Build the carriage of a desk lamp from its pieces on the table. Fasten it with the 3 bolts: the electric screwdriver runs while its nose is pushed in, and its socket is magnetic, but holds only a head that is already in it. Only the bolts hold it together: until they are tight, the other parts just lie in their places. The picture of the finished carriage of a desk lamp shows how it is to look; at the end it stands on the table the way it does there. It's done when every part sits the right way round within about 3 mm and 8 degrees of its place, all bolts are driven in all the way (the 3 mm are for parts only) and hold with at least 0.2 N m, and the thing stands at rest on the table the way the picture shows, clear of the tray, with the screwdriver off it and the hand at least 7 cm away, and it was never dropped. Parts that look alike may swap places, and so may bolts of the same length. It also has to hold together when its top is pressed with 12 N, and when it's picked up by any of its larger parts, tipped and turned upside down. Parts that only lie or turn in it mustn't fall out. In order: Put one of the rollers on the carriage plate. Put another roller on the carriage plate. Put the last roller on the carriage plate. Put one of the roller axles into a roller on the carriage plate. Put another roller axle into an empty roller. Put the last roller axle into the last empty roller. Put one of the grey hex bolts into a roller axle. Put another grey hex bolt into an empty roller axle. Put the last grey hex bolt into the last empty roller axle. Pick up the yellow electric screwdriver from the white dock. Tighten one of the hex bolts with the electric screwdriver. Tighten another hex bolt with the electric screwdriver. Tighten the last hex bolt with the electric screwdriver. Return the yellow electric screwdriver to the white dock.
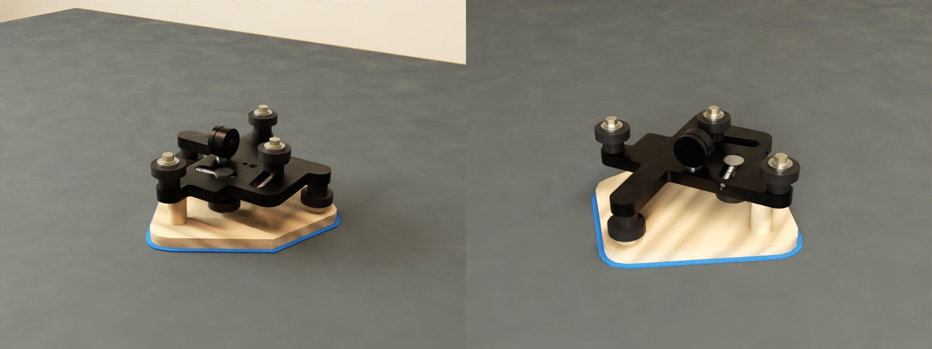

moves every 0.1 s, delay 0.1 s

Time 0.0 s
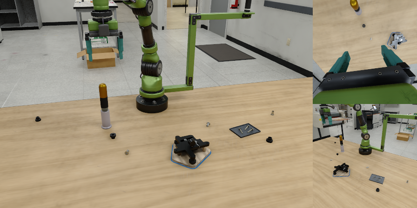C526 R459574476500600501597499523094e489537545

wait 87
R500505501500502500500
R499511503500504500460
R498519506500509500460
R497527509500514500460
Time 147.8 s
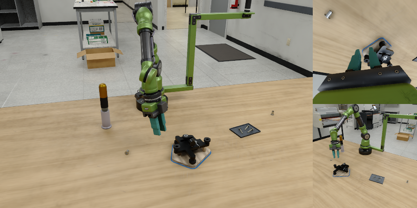C526 R508643465519597487559499581026e491541535

R476504496504526504500
R475506496505526503500
R475507495505527503500
R475509494505527502500
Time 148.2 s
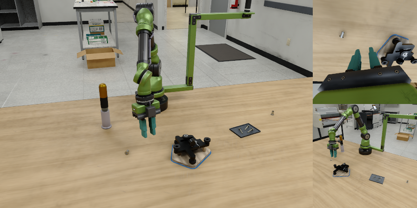C526 R496645463508599487586499551026e492542533

R473512495505526502500
R473515496505525502500
R474517496504524501500
R476517496504522500500
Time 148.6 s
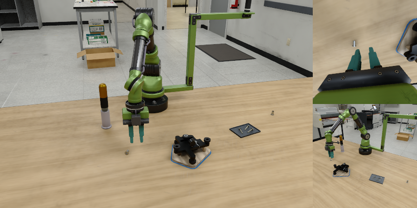C526 R483651461500600494600500508026e492545526

R480514497504518500500
R485511498503513500500
R491508500501509500500
R495504500500505500500
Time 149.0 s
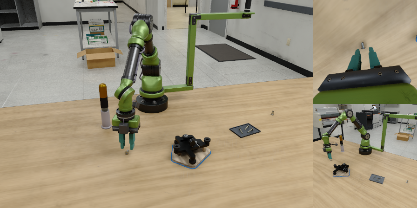C526 R475657460500600500599500483026e491550519

R498502500500502500500
hold
hold
hold
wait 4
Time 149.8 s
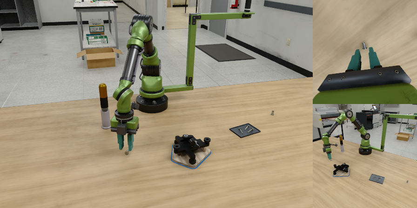C526 R475658460500600500598500480026e490551518

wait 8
R500503501
R500507501501499500500
R500512501501498500500
R500515501500498500500
R500513501
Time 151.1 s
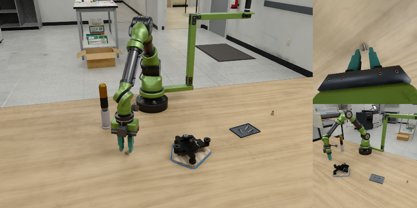C526 R475661460500600500598500481026e490552517

R500508500
R500504500
hold
hold
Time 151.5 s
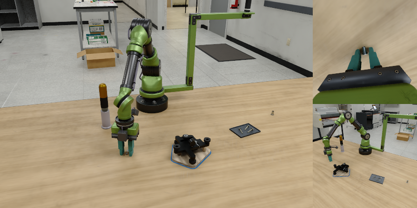C526 R475665460500600500598500482026e489554515

R500500500500499500474
hold
R500499499
hold
